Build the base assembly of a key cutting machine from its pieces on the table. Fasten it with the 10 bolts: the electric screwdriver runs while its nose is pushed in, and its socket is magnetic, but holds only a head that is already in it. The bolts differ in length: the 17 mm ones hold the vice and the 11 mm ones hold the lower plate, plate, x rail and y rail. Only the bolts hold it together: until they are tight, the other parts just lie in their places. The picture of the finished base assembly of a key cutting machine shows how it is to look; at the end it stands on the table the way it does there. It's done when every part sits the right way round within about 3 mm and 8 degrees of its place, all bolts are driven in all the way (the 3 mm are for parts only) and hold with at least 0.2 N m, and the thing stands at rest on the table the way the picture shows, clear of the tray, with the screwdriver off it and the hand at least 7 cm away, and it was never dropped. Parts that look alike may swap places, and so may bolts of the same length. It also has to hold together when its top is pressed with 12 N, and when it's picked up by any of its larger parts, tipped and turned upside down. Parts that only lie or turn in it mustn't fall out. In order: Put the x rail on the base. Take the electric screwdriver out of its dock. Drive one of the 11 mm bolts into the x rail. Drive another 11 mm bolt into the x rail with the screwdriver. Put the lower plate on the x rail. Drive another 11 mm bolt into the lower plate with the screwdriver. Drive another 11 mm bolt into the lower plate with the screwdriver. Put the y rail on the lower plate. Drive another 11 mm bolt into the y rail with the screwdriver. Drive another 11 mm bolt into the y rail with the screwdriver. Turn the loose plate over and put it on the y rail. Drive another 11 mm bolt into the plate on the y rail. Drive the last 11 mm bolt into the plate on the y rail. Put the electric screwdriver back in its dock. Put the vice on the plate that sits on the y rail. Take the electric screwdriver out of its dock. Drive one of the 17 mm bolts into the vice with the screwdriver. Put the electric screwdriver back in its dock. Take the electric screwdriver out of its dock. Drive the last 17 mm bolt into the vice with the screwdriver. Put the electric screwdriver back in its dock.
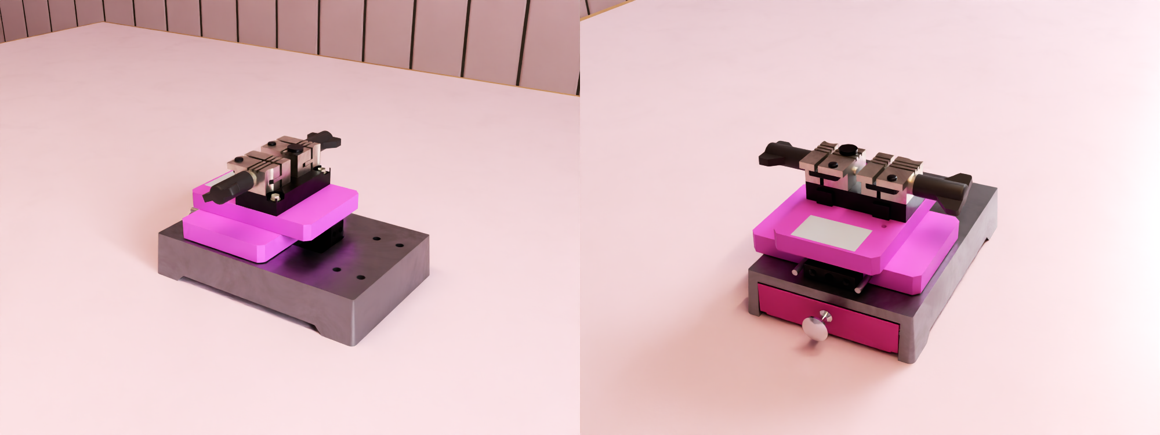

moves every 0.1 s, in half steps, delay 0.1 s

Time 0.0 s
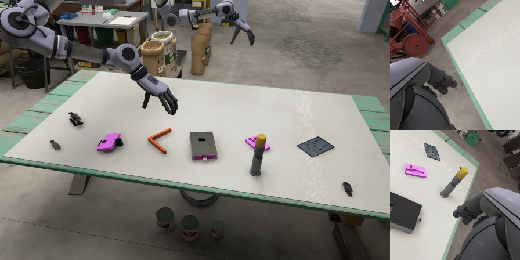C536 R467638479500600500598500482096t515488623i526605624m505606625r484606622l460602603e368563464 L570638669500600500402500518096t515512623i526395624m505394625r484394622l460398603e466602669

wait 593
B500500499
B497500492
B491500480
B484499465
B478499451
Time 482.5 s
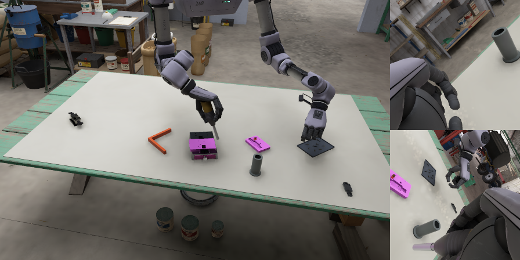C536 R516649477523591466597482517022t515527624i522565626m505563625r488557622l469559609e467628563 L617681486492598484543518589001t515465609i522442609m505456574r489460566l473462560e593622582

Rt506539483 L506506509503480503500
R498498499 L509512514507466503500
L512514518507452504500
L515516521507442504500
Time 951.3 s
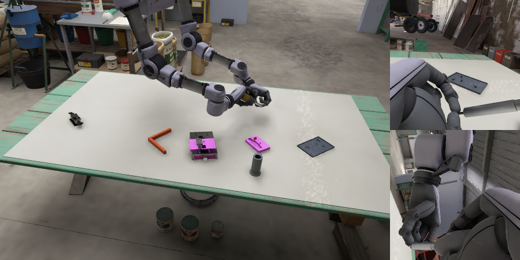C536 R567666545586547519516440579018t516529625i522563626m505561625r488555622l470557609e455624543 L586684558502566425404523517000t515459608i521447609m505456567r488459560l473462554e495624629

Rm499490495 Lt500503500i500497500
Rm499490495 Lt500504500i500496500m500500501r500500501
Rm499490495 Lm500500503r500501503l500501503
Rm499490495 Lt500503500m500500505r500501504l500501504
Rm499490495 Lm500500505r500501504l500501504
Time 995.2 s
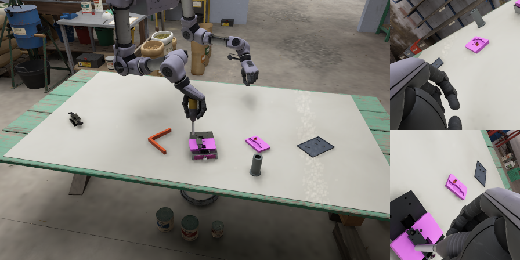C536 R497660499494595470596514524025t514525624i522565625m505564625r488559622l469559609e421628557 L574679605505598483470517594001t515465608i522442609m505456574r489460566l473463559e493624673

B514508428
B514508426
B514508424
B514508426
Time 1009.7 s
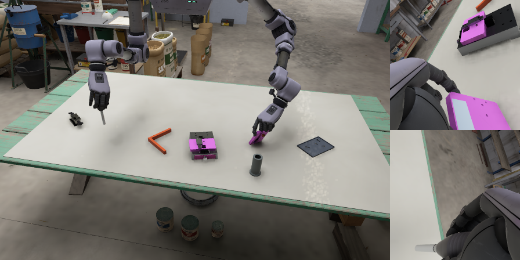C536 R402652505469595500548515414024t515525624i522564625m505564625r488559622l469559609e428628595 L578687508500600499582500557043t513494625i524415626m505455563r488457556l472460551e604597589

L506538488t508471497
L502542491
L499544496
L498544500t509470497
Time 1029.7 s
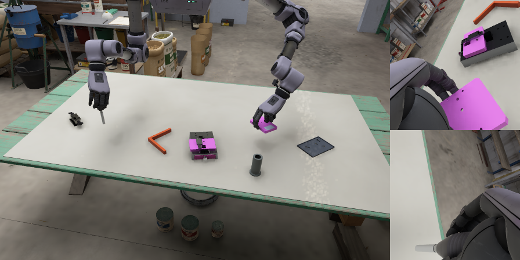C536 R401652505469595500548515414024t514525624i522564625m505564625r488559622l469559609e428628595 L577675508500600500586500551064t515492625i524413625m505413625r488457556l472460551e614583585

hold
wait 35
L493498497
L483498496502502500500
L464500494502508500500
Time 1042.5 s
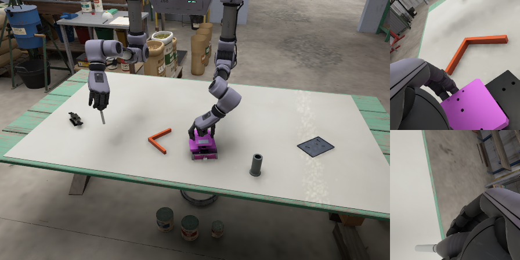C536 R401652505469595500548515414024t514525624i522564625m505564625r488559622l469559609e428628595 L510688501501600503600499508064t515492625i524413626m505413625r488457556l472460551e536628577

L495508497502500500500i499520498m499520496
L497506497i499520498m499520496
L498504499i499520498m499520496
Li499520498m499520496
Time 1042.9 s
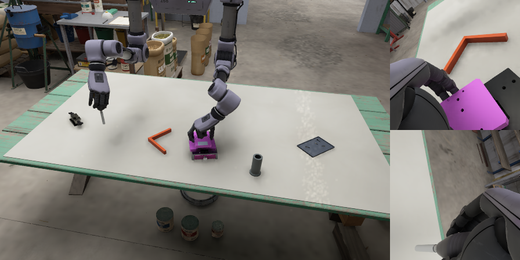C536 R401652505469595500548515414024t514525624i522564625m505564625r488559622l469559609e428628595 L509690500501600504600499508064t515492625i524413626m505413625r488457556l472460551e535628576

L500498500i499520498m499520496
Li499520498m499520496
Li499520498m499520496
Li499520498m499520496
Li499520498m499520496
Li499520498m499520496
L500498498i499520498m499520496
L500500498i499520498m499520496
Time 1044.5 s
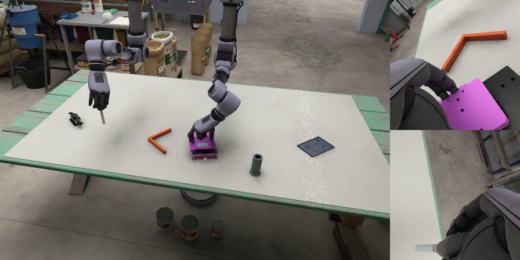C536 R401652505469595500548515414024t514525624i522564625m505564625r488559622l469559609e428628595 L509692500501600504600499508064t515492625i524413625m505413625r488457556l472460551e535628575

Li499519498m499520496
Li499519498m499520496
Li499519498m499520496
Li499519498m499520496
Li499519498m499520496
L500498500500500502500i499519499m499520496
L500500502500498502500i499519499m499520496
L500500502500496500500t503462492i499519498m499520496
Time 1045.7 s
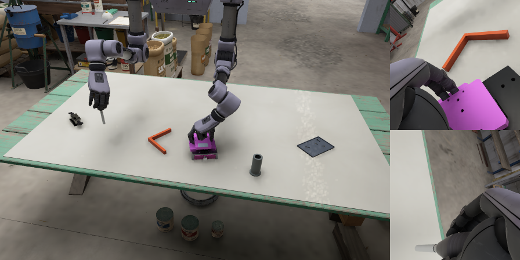C536 R402652505469595500548515414024t514525624i522564625m505564625r488559622l469559609e428628595 L509693501500600504599500510064t515492625i524413626m505413625r488457556l472460551e536628576

L499498496500508500500i500519498m499520496
L501498498500502500500i500519498m499520496
L501498498500496500500i500519498m499520496
L502500500500492500500i500519498m499520496
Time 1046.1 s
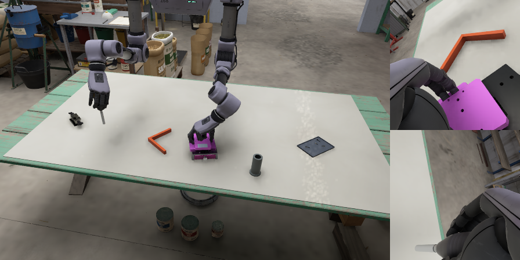C536 R401652505469595500548515414024t514525624i522564625m505564625r488559622l469559609e428628595 L509693500500600504600500507064t515493625i524413625m505413625r488457556l472460551e536628575

L502500500500492500500i500519498m499520496
L502500500500498500500i500519499m499520496
L500500498500504500500i500519499m499520496
L500500498500508498500i500519498m499520496
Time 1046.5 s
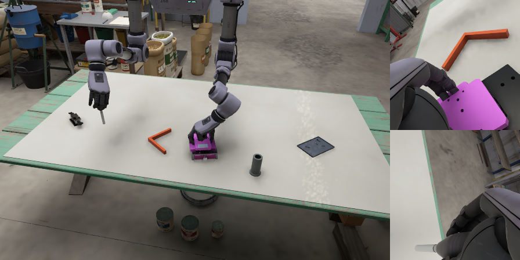C536 R401652505469595500548515414024t514525624i522564625m505564625r488559622l469559609e428628595 L509693500499600504599500510064t515492625i524413626m505413625r488457556l472460551e536628576

L500500500500508498500i499519498m499520496
L500500500500502500500i499519498m499520496
L500498500502496500500i500519498m499519496
Li500519498m499519496
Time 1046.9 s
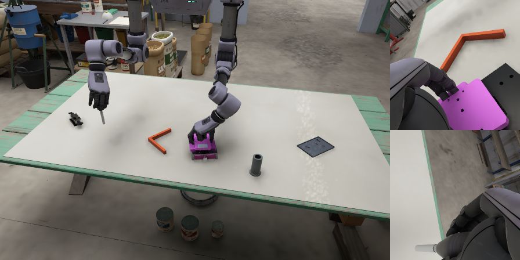C536 R401652505469595500548515414024t514525624i522564625m505564625r488559622l469559609e428628595 L509693500499600503600500507064t515492625i524413625m505413625r488457556l472460551e536628575

Li500519498m499520496
Li500519498m499519496
Li500519498m499519496
Li500519498m499519496
Li500519498m499519496
Rm500485493 Li500519498m499519496
Li500519498m499519496
Li500519498m499519496
Li500519498m499519496
Li500519498m499519496
Li500519498m499519496
Li500519498m499519496
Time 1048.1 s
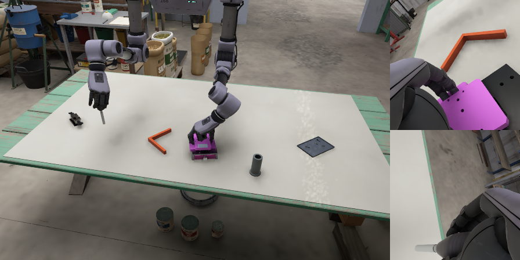C536 R401652505469595500548515414024t514525624i522564625m505564625r488559622l469559609e428628595 L509693500500600504600500508064t515493625i524413625m505413625r488457556l472460551e536628575

Li500519498m499519496
Li500519498m499519496
Li500519498m499519496
Li500519498m499519496
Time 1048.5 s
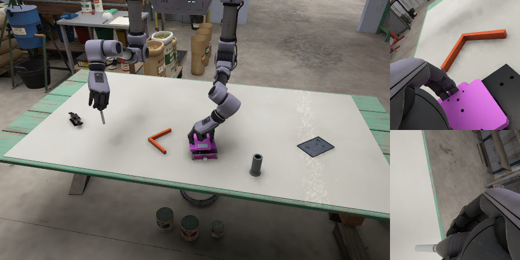C536 R401652505469595500548515414024t514525624i522564625m505564625r488559622l469559609e428628595 L509693500500600504600500508064t515493625i524413625m505413625r488457556l472460551e536628575

Li500519498m499519496
Li500519498m499519496
Li500519498m499519496
Li500519498m499519496
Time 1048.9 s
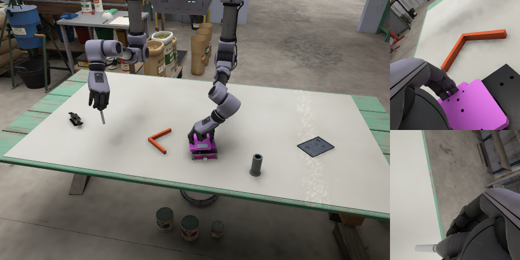C536 R401652505469595500548515414024t514525624i522564625m505564625r488559622l469559609e428628595 L509693500500600504600500508064t515493625i524413625m505413625r488457556l472460551e536628575

Li500519498m499519496
Li500519498m499519496
Li500519498m499519496
Li500519498m499519496
Li500519498m499519496
Li500519498m499519496
Li500519498m499519496
Li500519498m499519496
Li500519498m499519496
Li500519498m499519496
Li500519498m499519496
Li500519498m499519496
Li500519498m499519496
Li500519498m499519496
Li500519498m499519496
Li500519498m499519496
Li500519498m499519496
Li500519498m499519496
Li500519498m499519496
Li500519498m499519496
Li500519498m499519496
Li500519498m499519496
Li500519498m499519496
Li500519498m499519496
Li500519498m499519496
Li500519498m499519496
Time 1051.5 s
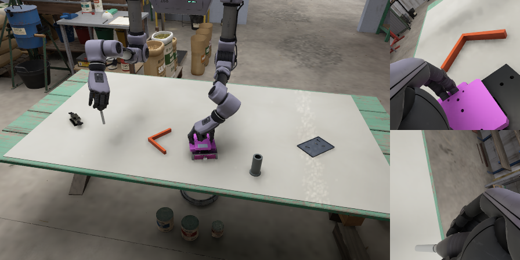C536 R401652505469595500548515414024t514525624i522564625m505564625r488559622l469559609e428628595 L509693500500600504600500508064t515493625i524413625m505413625r488457556l472460551e536628575

Li500519498m499519496
Li500519498m499519496
Li500519498m499519496
Li500519498m499519496
Li500519498m499519496
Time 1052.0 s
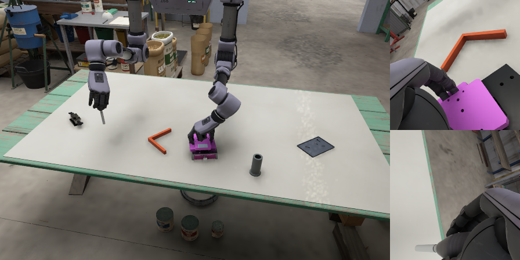C536 R401652505469595500548515414024t514525624i522564625m505564625r488559622l469559609e428628595 L509693500500600504600500508064t515493625i524413625m505413625r488457556l472460551e536628575

Li500519498m499519496
Li500519498m499519496
Li500519498m499519496
Li500519498m499519496
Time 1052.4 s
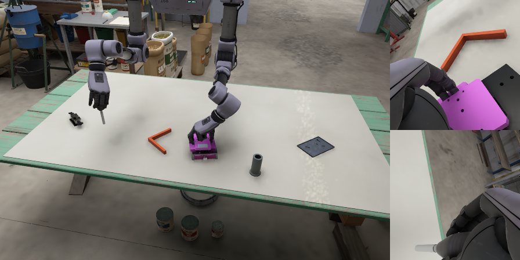C536 R401652505469595500548515414024t514525624i522564625m505564625r488559622l469559609e428628595 L509693500500600504600500508064t515493625i524413625m505413625r488457556l472460551e536628575

Li500519498m499519496
Li500519498m499519496
Li500519498m499519496
Li500519498m499519496
Li500519498m499519496
Li500519498m499519496
Li500519498m499519496
Li500519498m499519496
Li500519498m499519496
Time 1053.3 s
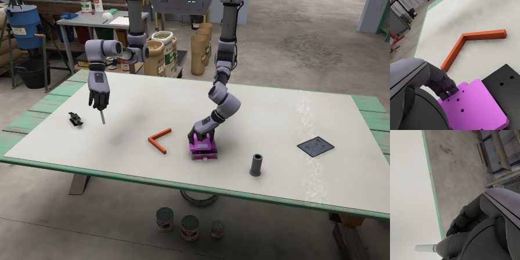C536 R401652505469595500548515414024t514525624i522564625m505564625r488559622l469559609e428628595 L509693500500600504600500508064t515493625i524413625m505413625r488457556l472460551e536628575

Li500519498m499519496
Li500519498m499519496
Li500519498m499519496
Li500519498m499519496
Lt503463493i500518499m499518497
L500502500t501482499i500509500m499509499
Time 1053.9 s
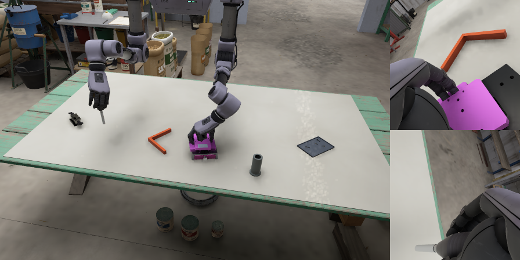C536 R401652505469595500548515414024t514525624i522564625m505564625r488559622l469559609e428628595 L509693500500600504600500508064t515493625i524413625m505413625r488457556l472460551e536628575

Lt500501500i500499500m500501500
Lm500499500
Li500499500
Lt500499500i500499500m500499500
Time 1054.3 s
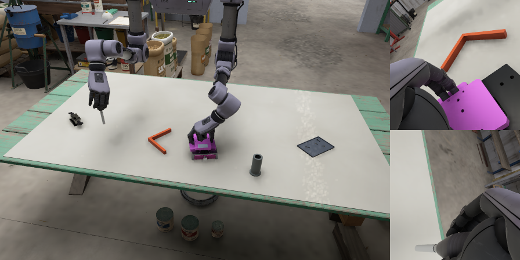C536 R401652505469595500548515414024t514525624i522564625m505564625r488559622l469559609e428628595 L509694500500600504600500508068t515495625i524412625m505413625r488457556l472460551e536628575

Lt500501500i500499500m500498500
Lt500505500i500495500m500494501r500500501l500500501
Lt500509500i501492500m500489501r500501505l500501504
Lt500509500i501490500m500485501l501503505
Lt500507499m500482499r500501505l501502506
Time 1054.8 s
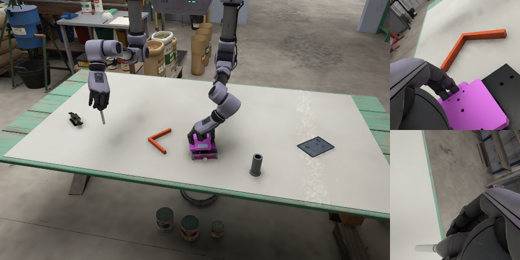C536 R402652505469595500548515414024t514525624i522564625m505564625r488559622l469559609e428628595 L509693500500600504600500508077t515500625i525407626m505409625r488457557l472460552e536628575

Lt500503500i500496500m500485499r500501505
Li500499500r500501505l500500503
Li500501500m500503500r500501504l500500502
L500496498t500499500m500505501
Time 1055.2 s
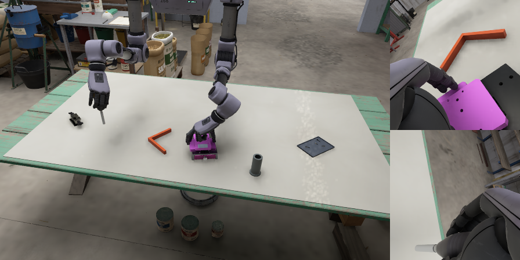C536 R401652505469595500548515414024t514525624i522564625m505564625r488559622l469559609e428628595 L509694501500600504600500508096t515507624i525399625m505390625r489459564l473462558e536628575

L500490498m500508501
L500484498m500506501
L500476500m500505500
L500464500
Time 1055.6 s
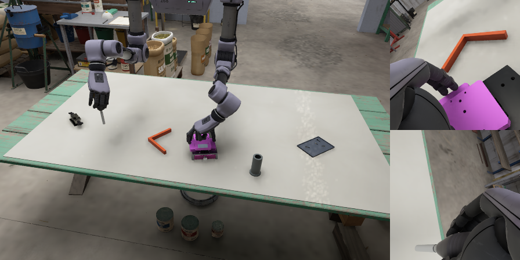C536 R401652505469595500548515414024t514525624i522564625m505564625r488559622l469559609e428628595 L509692500500600504600500508092t515506624i525401625m505398626r489460566l473462559e536628575

L500454500
L498446500
L498450500
L500456500
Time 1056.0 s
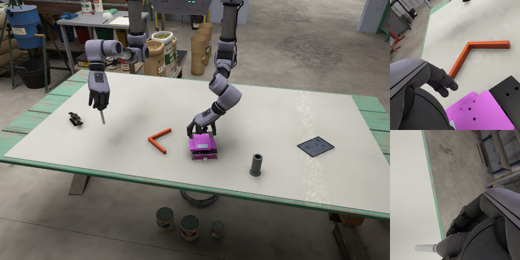C536 R401652505469595500548515414024t514525624i522564625m505564625r488559622l469559609e428628595 L509682500500600504600500508090t515506624i525401625m505400625r489460566l473462559e536628577

L502468500
L502480500
L500488498
hold
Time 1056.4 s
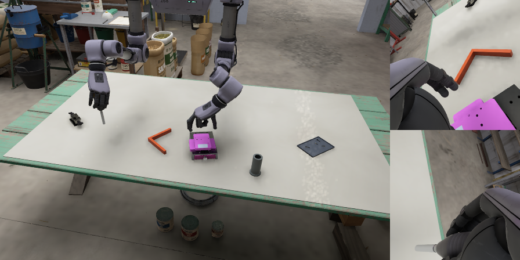C536 R401652505469595500548515414024t514525624i522564625m505564625r488559622l469559609e428628595 L509675500500600504600500508090t515506624i525401625m505400625r489460566l473462559e536628577

hold
hold
hold
hold
hold
hold
hold
hold
hold
hold
hold
hold
hold
hold
hold
hold
hold
hold
Rt505539484
hold
hold
hold
hold
hold
hold
hold
hold
hold
hold
hold
hold
hold
hold
hold
hold
hold
hold
hold
hold
hold
hold
hold
hold
hold
hold
hold
hold
hold
hold
hold
hold
hold
hold
hold
hold
hold
hold
hold
hold
hold
hold
hold
hold
hold
hold
hold
hold
hold
hold
hold
hold
hold
hold
hold
hold
hold
hold
hold
hold
Rt504538484
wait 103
B501504505
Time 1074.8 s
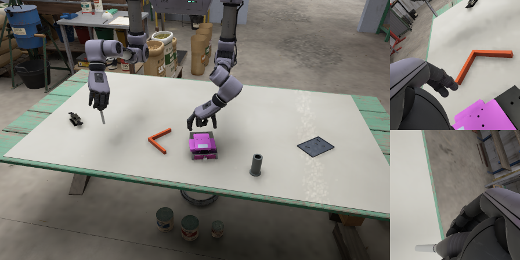C536 R401652505469595500548515414024t515525624i522564625m505564625r488559622l469559609e428628595 L509675500500600504600500508090t515506624i525401625m505400625r489460566l473462559e536628577

B503512516
B506523531
B508533545
B510542556
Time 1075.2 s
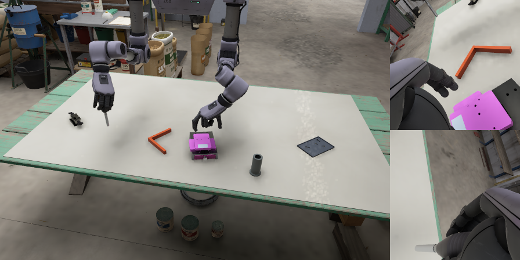C536 R410652499469595498552516416024t515525624i522564625m505564625r488559622l469559609e433628590 L518675500500600504599500513090t515506624i525401625m505400625r489460566l473462559e541628577

B511548565
B511552571
B511553572
B511552570
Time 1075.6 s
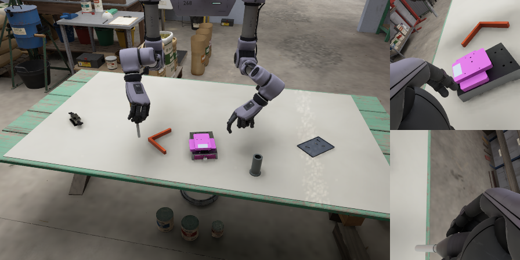C536 R450652479470595492567516427024t515525624i522564625m505564625r488559622l469559609e455628573 L556674500499600504595500532090t515506624i525401625m505400625r489460566l473462559e564628581

B511549566
B509543558
B508535548
Rt503538484 B506526536
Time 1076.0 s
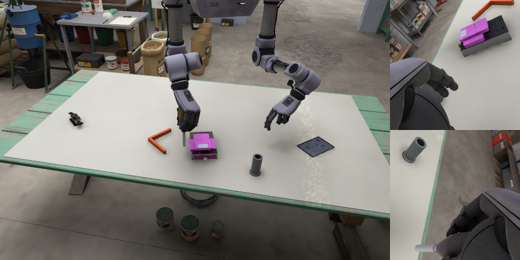C536 R495652467472595487580516442024t515525624i522564625m505564625r488559622l469559609e481628560 L595674509498600504587500550090t515506624i525401625m505400625r489460566l473462559e586628590

B504516522
hold
hold
hold
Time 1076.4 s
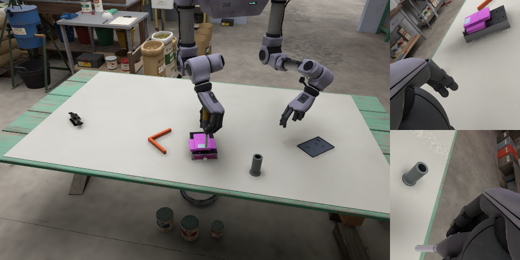C536 R512652466473595484584516448024t514525624i522564625m505564625r488559622l469559609e491628557 L609674515498600503583500556090t515506624i525401625m505400625r489460566l473462559e594628594

Rt504538485
hold
hold
hold
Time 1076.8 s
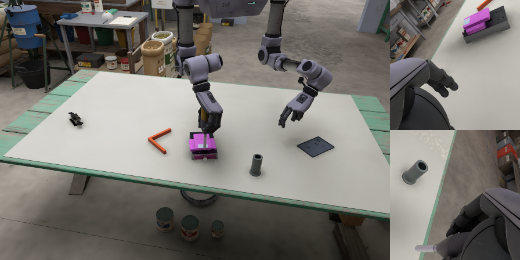C536 R511652466473595484584515448024t514525624i522564625m505564625r488559622l469559609e491628557 L607674514498600504583500556090t515506624i525401625m505400625r489460566l473462559e593628594

L500500500
Rt505539484
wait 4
Lt500501500i500499500m500508499
Lt500503500i500497500m500533491
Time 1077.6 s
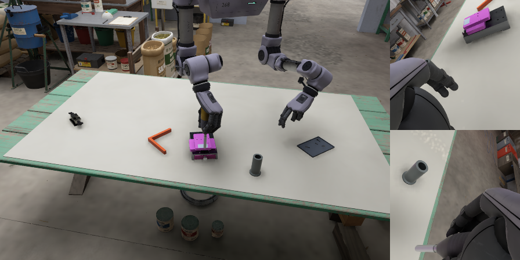C536 R511652466473595484584515448024t514525624i522564625m505564625r488559622l469559609e491628557 L607675514498600504583500556090t515506624i525401625m505400625r489460566l473462559e593628594

Lt500505499i500496499m500551469
Lt500505499i500496499m500544454
Lm500523460
hold
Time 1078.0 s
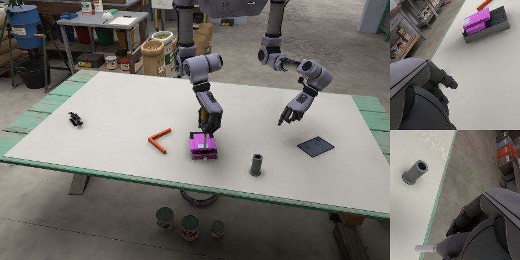C536 R511652466473595484584515448024t514525624i522564625m505564625r488559622l469559609e491628557 L607675514498600504583500556072t515510624i526397625m505451596r489460566l473462559e593628594

Lm500501493
hold
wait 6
Lt500494501i499506501
R504498501500494498500 L504502499500498500500t500490501i499509501
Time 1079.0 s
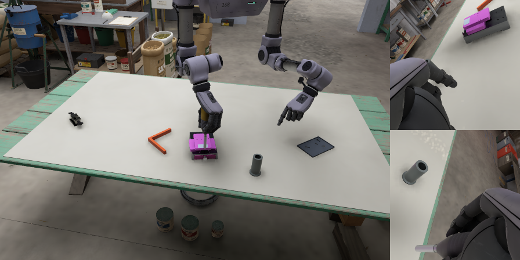C536 R511652466473595484584515448024t514525624i522564625m505564625r488559622l469559609e491628557 L607675514498600504583500556071t515512623i526395624m505456574r489460566l473462559e593628594

R511496504501486496500 L510506500500494500500t500488501i499511501
R522496505500476492500 L520510499500488500500t500489499i499510500
R532496507499468488500 L529514500500484498500t500489493i499510495
R539496509496458484500 L534518498500480498500t500489489i499511491
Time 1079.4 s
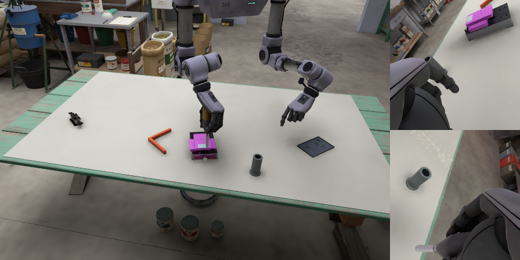C536 R514651466478596482589513457024t514525624i522564625m505564625r488559622l469559609e489628557 L610676514498600504580500560052t515499624i525407626m505456574r489460566l473462559e595628595

R543496509496452482500 L537522500500478498500t500489486i499510487
R543494510494450483500 L537522500498476499500t500490490i499509489
R546492512492448483500t505539484 L539522501498476499500t500490495i499509493
R546494512489448486500 L537522502500478498500t500490498i499510497
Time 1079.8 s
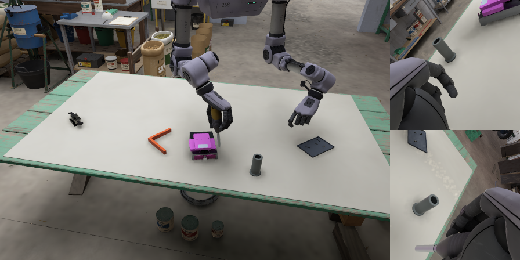C536 R524651468496597475599501489024t514525624i522564625m505564625r488559622l469559609e484628554 L617680514498600503570499572030t515485610i524422613m505456574r489460566l473462559e601628599

R545496510487450487500 L537522500500478498500t500490499i499509499
R546494512485450487500 L538520497498476499500t500489500i499510500
R544494512483452488500 L539522499498478499500t500493500i499510500
R542496511483458488500 L539522499498478499500i499505500
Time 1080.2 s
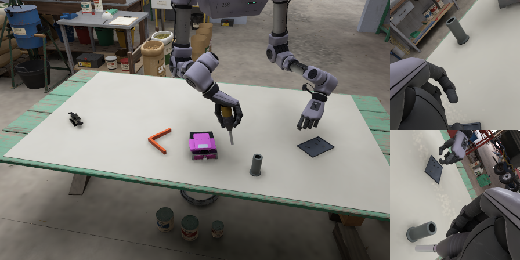C536 R534650470516593467596493527024t514525624i522564625m505564625r488559622l469559609e485628551 L626685514499600502556499583012t515472608i523434610m505456574r489460566l473462559e606627602

R534498506484466491500 L539520499500476498500t500497500i499505500
R522498505488476494500 L536520498500476498500t500505499i500502499
R513498503493486497500 L537522500500478498500t501499497i499509496m500500498r500500499l500500499
R506498501498494499500 L537520500498478499500t502489494i499515491m500500497r500500497l500500497
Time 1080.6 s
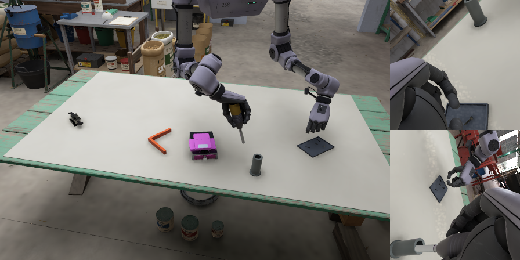C536 R542649472532587463585491552024t514525624i522564625m505564625r488559622l469559609e489628549 L634690514499600502541499591004t515468609i522441610m505456574r489460566l473462559e610627604

L537520500498476499500t503479490i499519487m500500497
L537522500500476498500t502482492i499513492m500500497r500500497
L536522498500478498500t499503503i501491505m500500503r500500502l500500503
L533518499498480499500
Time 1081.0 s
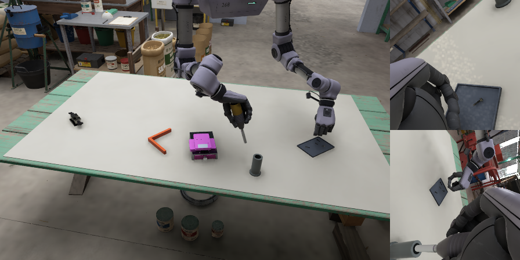C536 R543650472533587463583491555024t514525624i522564625m505564625r488559622l469559609e489628549 L642694514499600501524499597000t516461604i521451605m505456571r489460563l473462556e612626604

L529514500498482499500t499505504m500500503
L519510502500488500500
L512506499500494500500
hold
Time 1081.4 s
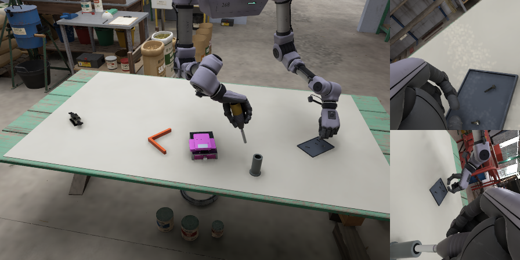C536 R543649472533587463583491554024t514525624i522564625m505564625r488559622l469559609e489628549 L648698514500600500512500599001t515465608i522443609m505456574r489460565l473462560e614626604

hold
hold
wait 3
L500500500500498500500
hold
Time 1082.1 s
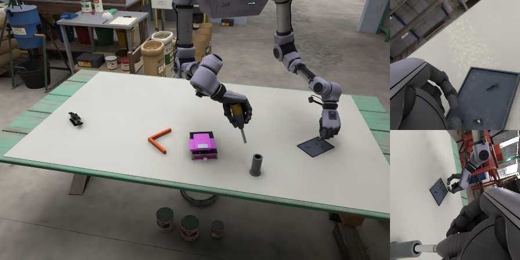C536 R543649472533587463583491554024t514525624i522564625m505564625r488559622l469559609e489628549 L649698514500600500511500599001t515466609i522442609m505456574r489460566l473462560e614626603

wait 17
Ri499480492
hold
hold
hold
hold
hold
hold
hold
hold
L498506500500502500500
L496512499500504500500
L494522499500504500500
